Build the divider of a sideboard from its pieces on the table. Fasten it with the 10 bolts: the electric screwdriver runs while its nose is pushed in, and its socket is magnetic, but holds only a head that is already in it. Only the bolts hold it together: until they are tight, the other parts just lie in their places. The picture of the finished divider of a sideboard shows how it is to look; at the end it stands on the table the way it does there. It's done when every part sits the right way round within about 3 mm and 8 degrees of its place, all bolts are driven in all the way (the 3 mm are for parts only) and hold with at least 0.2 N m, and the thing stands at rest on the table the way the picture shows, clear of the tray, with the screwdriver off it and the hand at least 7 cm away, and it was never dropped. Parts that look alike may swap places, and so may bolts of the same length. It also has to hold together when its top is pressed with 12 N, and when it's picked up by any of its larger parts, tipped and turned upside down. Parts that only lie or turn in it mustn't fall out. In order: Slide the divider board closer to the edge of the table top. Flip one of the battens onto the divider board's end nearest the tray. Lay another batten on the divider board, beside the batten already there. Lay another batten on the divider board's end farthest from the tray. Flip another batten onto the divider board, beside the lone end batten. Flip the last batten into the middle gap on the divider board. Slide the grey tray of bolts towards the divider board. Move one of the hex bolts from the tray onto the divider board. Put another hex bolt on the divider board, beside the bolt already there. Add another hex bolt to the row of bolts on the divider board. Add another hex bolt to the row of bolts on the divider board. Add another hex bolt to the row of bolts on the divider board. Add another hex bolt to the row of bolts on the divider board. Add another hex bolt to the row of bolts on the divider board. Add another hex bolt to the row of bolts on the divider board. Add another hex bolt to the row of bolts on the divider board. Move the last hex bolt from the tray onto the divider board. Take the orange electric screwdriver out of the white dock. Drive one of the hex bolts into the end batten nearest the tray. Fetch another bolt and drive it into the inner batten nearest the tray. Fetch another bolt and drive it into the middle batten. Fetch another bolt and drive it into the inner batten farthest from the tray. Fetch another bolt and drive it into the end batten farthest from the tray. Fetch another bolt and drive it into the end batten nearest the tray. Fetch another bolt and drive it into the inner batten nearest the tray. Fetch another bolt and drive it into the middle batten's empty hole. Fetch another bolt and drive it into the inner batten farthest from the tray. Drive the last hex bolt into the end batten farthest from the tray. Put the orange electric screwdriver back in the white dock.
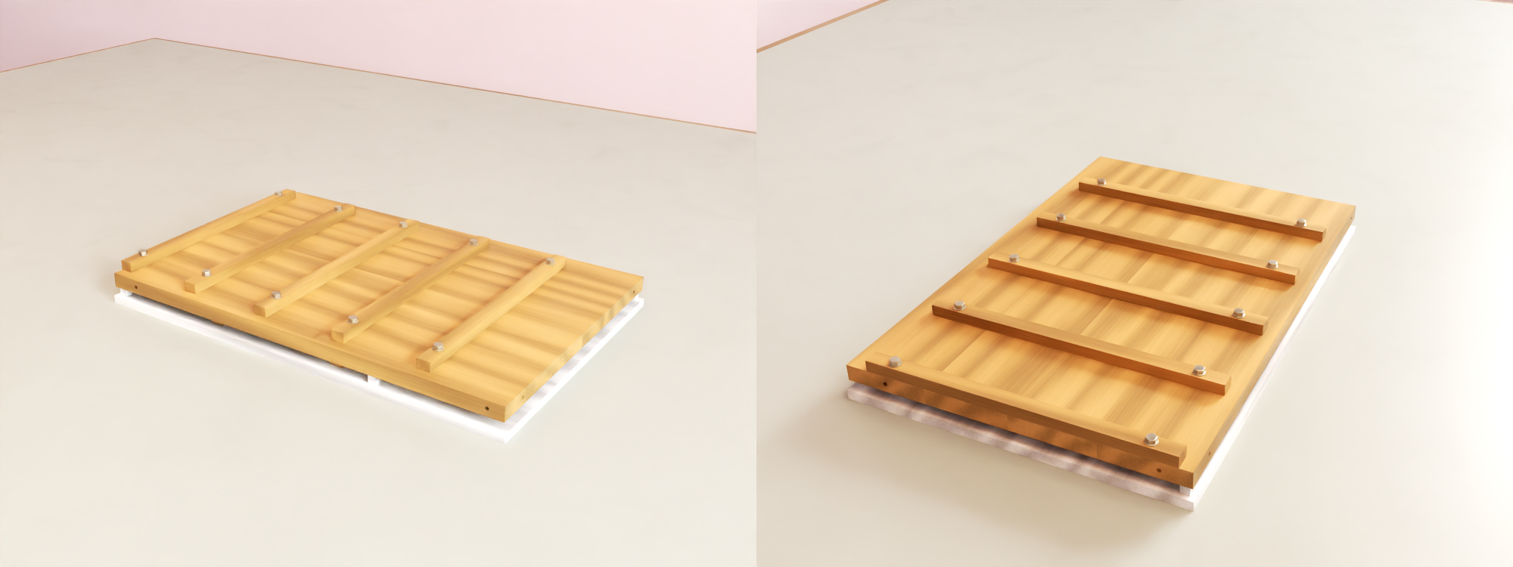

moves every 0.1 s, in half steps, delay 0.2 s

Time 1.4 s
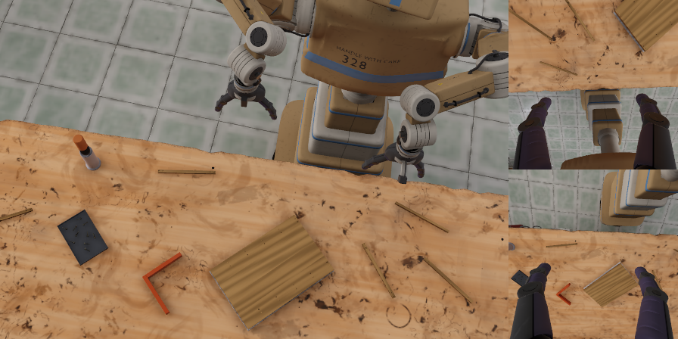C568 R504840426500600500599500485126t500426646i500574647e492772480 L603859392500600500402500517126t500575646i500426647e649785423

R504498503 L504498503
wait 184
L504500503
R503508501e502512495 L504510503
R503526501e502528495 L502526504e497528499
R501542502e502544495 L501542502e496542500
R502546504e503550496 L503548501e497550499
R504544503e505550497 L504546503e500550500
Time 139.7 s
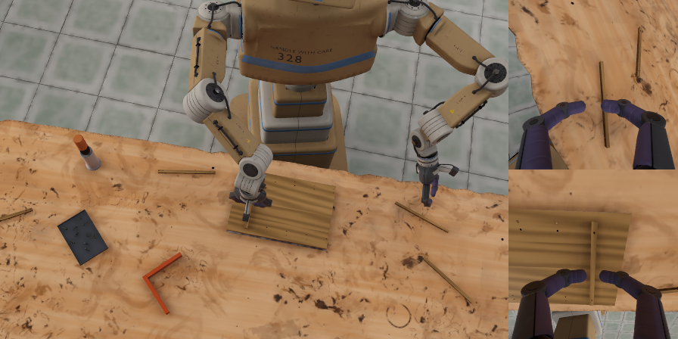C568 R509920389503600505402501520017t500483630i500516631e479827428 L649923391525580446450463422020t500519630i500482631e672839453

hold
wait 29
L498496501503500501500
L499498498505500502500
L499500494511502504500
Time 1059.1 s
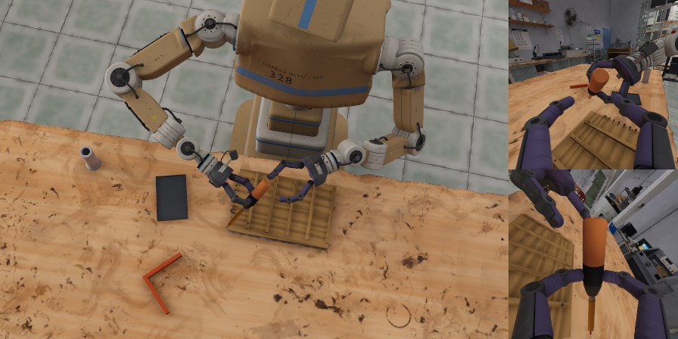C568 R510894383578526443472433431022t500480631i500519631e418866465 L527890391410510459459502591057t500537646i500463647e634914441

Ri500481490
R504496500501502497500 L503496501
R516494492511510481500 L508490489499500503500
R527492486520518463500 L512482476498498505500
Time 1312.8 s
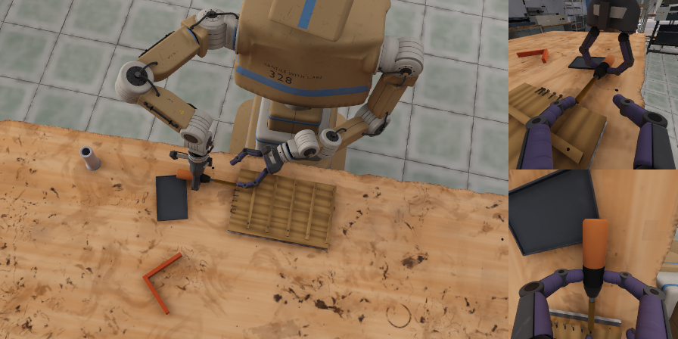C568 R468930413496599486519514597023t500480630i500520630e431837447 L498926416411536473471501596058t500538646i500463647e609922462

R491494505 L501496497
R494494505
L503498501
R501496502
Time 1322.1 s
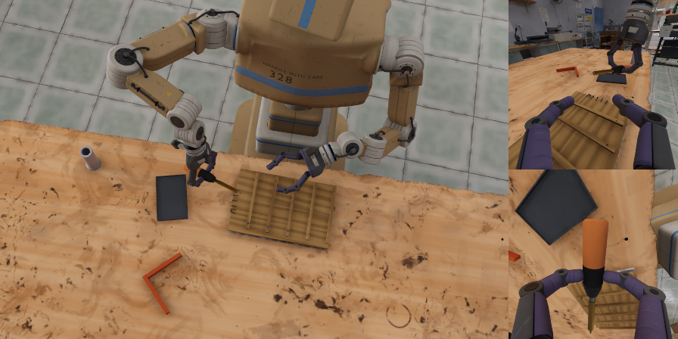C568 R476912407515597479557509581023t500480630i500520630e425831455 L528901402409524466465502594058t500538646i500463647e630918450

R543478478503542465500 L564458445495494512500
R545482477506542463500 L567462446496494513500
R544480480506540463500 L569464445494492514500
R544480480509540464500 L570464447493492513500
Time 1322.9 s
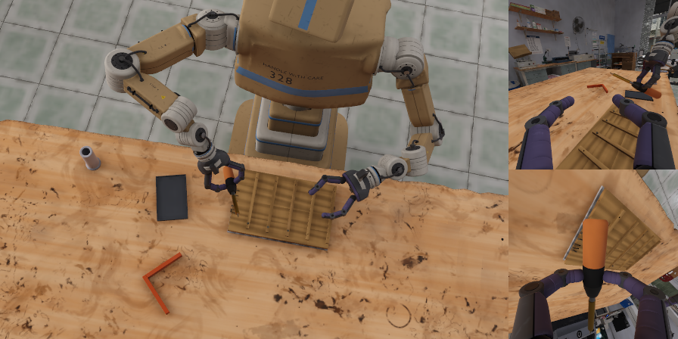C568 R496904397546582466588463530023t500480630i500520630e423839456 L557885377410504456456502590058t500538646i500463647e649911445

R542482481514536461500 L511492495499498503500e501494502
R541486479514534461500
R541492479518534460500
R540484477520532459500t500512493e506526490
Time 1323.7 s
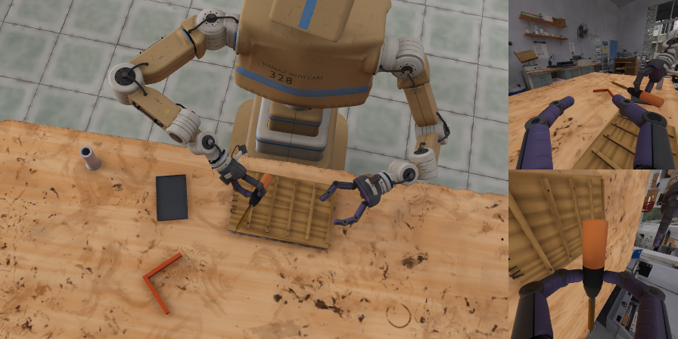C568 R515898386566559453553419473023t500480630i500520630e424850453 L563882372411500454454501589058t500538646i500463647e651909445

R539490480523528457500
R539490480523526457500
R541490479523524457500
R539490485520522461500e522538486
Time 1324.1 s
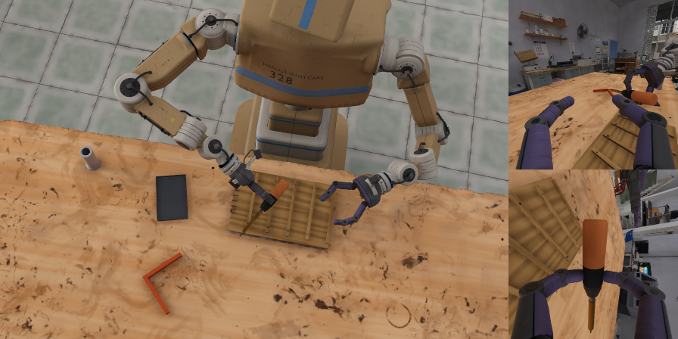C568 R524896382572546447518415451023t500480630i500520630e427859450 L563882372411500454454501589058t500538646i500463647e651909445

R525492492513514473500
hold
hold
hold
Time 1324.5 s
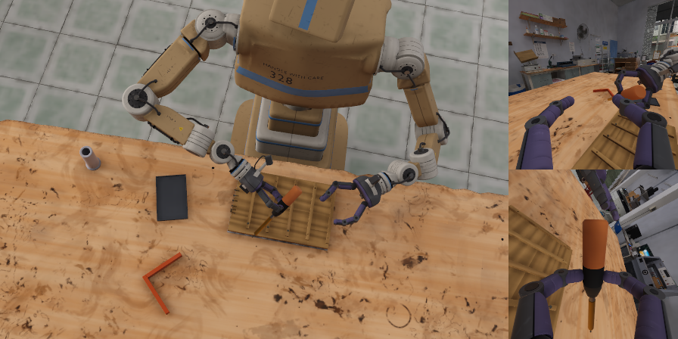C568 R532894377574534442487423438023t500480630i500520630e431866447 L563882372411500454454501589058t500538646i500463647e651909445

R500498504
R503498501503502496500
R516494492510510479500
R532492484520518463500
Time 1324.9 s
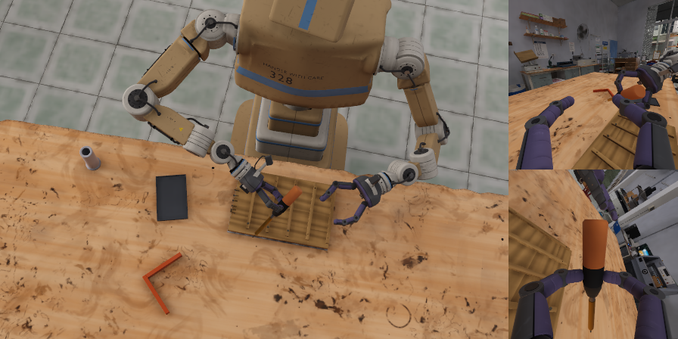C568 R532894377574533442486423438023t500480630i500520630e431866448 L563882372411500454454501589058t500538646i500463647e651909445

R540492482525520456500
R541492484525520456500
R542494486526520453500e543548492
R542496486526518453500
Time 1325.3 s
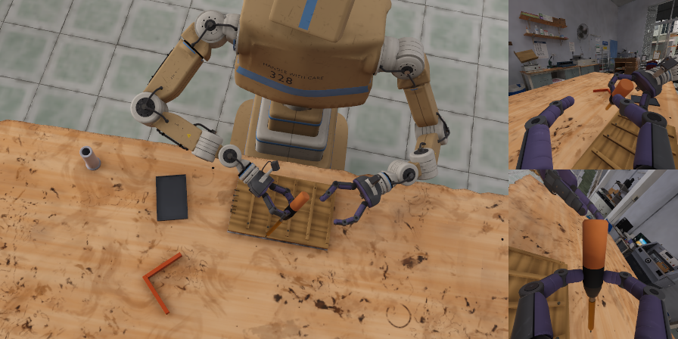C568 R539893373574523437459440431023t500480630i500520630e436874446 L563882372411500454454501589058t500538646i500463647e651909445

R539496485523516452500
R537498484522516455500
R533498486521514458500
R529498487518512464500
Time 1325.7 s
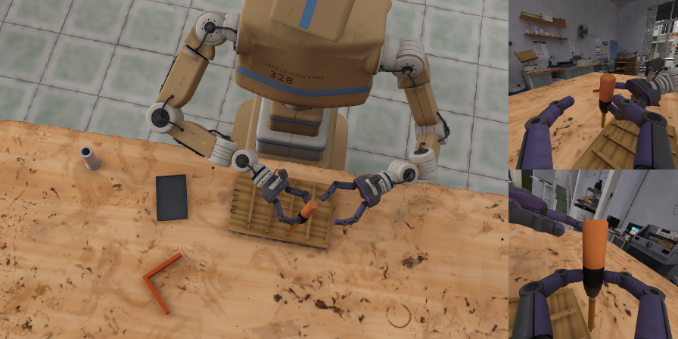C568 R548892369572510431435473429023t500480630i500520630e446885445 L563882372411500454454501589058t500538646i500463647e651909445

R521498492512508474500
R512500496506506486500
R504498500504504494500
hold
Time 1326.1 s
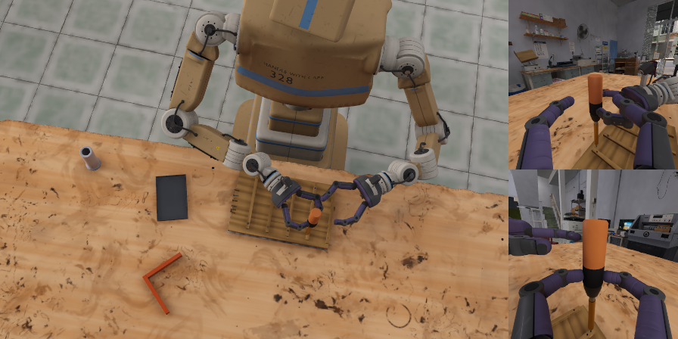C568 R553892366567502426426497433023t500480630i500520630e456894446 L563882372411500454454501589058t500538646i500463647e651909445

hold
hold
hold
hold
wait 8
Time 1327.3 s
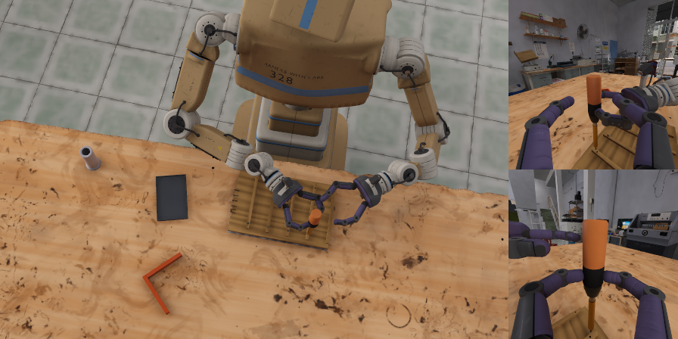C568 R554893366567502425425499433023t500480630i500520630e457895446 L563882372411500454454501589058t500538646i500463647e651909445

hold
hold
hold
hold
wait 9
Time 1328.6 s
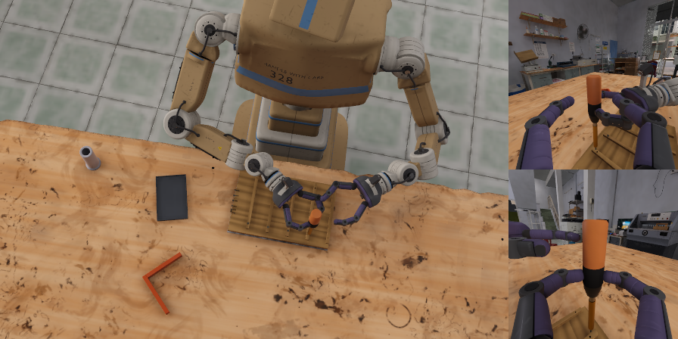C568 R554893366567502425425499433023t500480630i500520630e457895446 L563882372411500454454501589058t500538646i500463647e651909445

hold
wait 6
L496498502
R497498504 L491498500
R497502504 L485500496t500499500i500501500
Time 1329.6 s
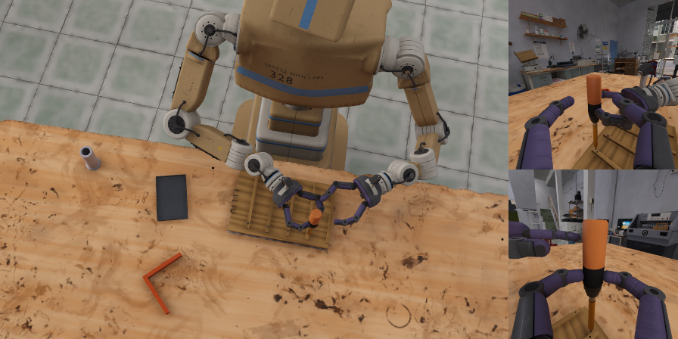C568 R554893366567502425425499433023t500480630i500520630e457895446 L563882372411500454454501589058t500538646i500463647e651909445

R496504504502500499500 L477504494
R496504504503500501500e496494496 L469506491t500498499i500503499
R497502504 L467504488t500494499i500508498
L470500489t500499500i500501500
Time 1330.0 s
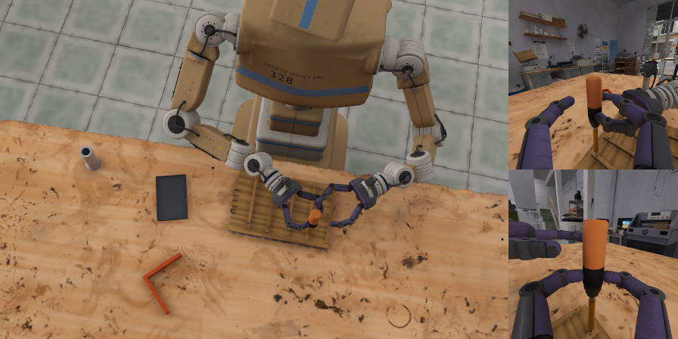C568 R553894366567502425425500433023t500480630i500520630e457895446 L559883370411500454454501589057t500537646i500463647e648910444

L473500491i500499500
L477500494
L486500498
L494498501
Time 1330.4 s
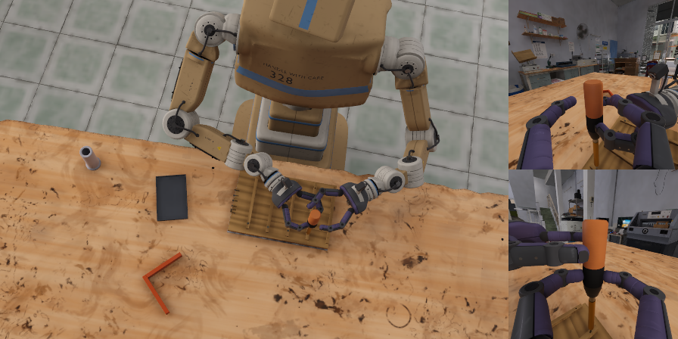C568 R553894366566503425425500433023t500480630i500520630e456895446 L553884367411500454454501589052t500535646i500466647e643911441

hold
hold
hold
hold
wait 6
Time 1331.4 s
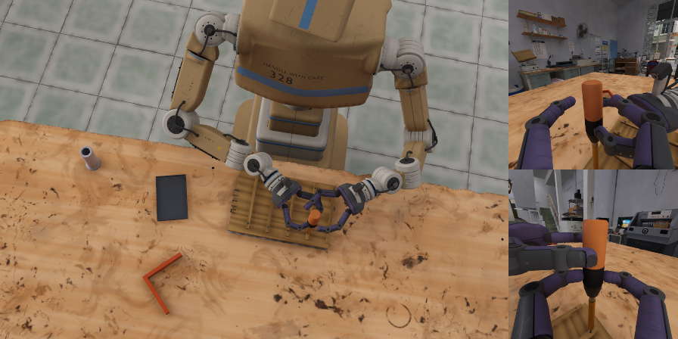C568 R553894366567503425425500433023t500480630i500520630e456895446 L552884367411500454454501589054t500535646i500465646e641911440

hold
hold
hold
hold
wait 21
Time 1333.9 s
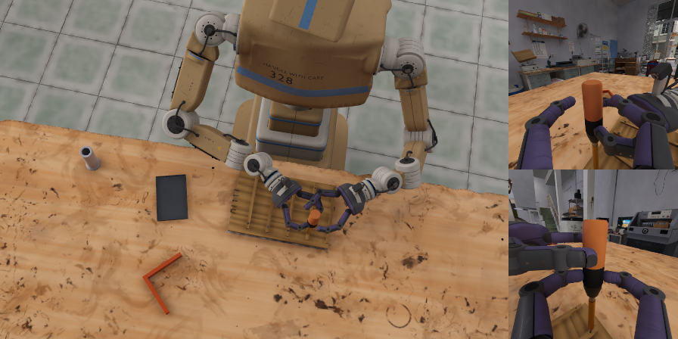C568 R553894366567503425425500433023t500480630i500520630e456895446 L552884367411500454454501589054t500535646i500465646e641911440

Rt500513492i500481489
R499498503t500516490i500476486
R501500502i500476485
R501500502t500518489i500474485
R499500503
hold
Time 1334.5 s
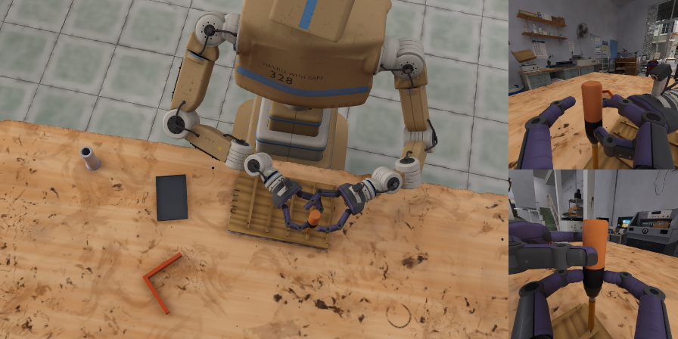C568 R553895366566503425425500433023t500480630i500520630e457895446 L552884367411500454454501589054t500535646i500465646e641911440

R499498503i500474484
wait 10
R499498503
R500500500
hold
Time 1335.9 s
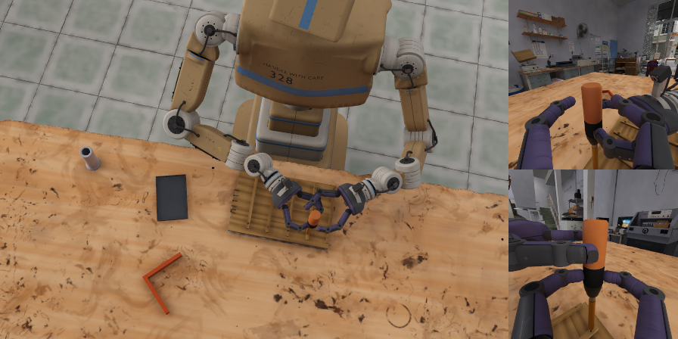C568 R553895366567503425425500433023t500480630i500520630e457895446 L552884367411500454454501589054t500535646i500465646e641911440

R499498503
hold
hold
hold
hold
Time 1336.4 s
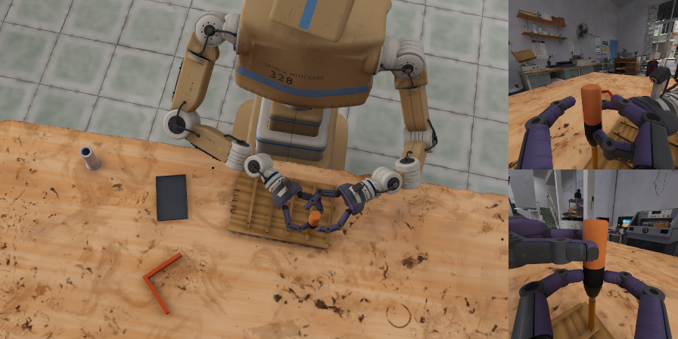C568 R554896366567503425425500433023t500480630i500520630e457895446 L552884367411500454454501589054t500535646i500465646e641911440

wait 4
L499498503t500499500i500501500
L499502503t500494499i500508499
R499498503 L498506501t500488498i500517497
R499500503 L498508501t500479494i500530491
R499502503 L499508503t500477493i500532488
L500508504t500508502i500490503
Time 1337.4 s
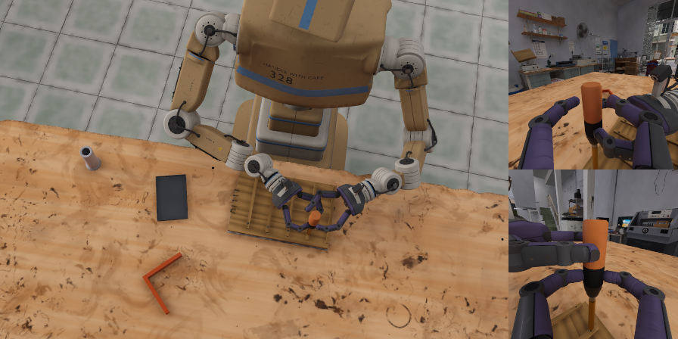C568 R554896366567503425425500433023t500480630i500520630e457895446 L551886367411500454454501589035t500527645i500475645e641911440

R497498499 L500506504t500512503i500486503
L500504504t500514503i500484503
R501498502 Lt500506501i500491501
Lt500501500i500499500
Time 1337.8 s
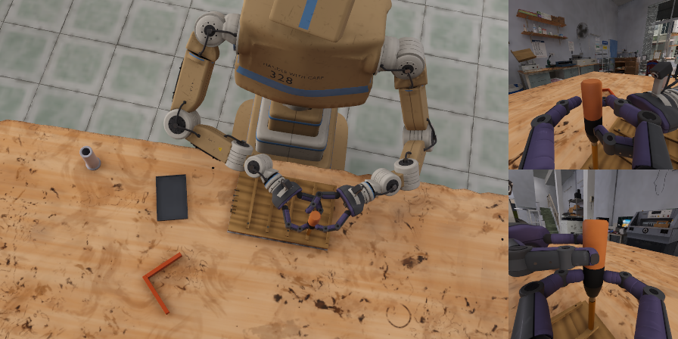C568 R553897366567503425425500433023t500480630i500520630e457896446 L552888367411500454454501589042t500530646i500471646e641912441

Lt500498500i500503500
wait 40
Lt500496500i500504500
L500496500t500494498i500508498
L502496499t500487497i500519495
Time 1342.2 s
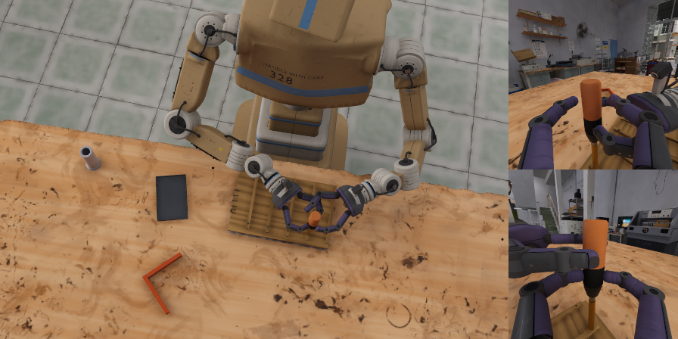C568 R554897366567503425425500433023t500480630i500520630e457896446 L552888367411500454454501589046t500532646i500469647e641912442

Lt500480494i500528490
L501496502t500478492i500530487
Lt500483494i500525490
Lt500483494i500526490
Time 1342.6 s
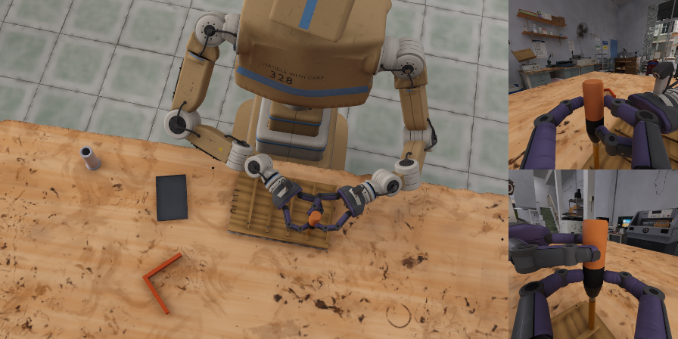C568 R554897366567503425425500433023t500480630i500520630e457896446 L552887366411500454454501589024t500521644i500481644e641912441

Lt500480492i500529487
Lt500479492i500530486
Li500531486
hold
Li500531485
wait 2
Lt500478491i500532484
R497498504 L499498503t500475489i500537480
Ri500474483 L499500503t500475488
R499500503
R499500503 L500500500
R499502503 L500502500
hold
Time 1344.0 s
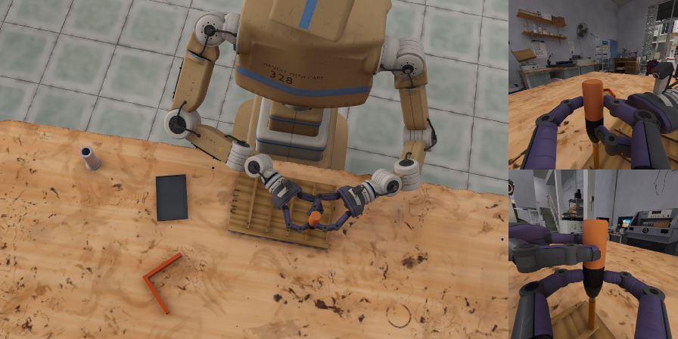C568 R554897366567503425425500433023t500480630i500520630e457896446 L552888367411500454454501589023t500520645i500481645e641912441

L499502503
hold
hold
R499500503 L500502500
